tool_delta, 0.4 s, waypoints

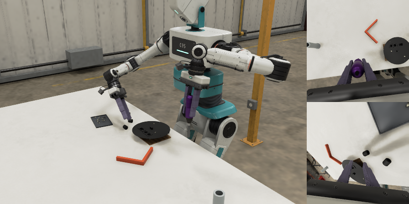R -152 677 1453, 38 75 -55, 30 46 84, 38. L 142 516 1146, -15 98 -9, -56 0 83, 33. Base. Camera 751, -1 38 93, 100 2 0

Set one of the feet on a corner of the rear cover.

R525517478510479569500 L500500499500501500490 B500500500
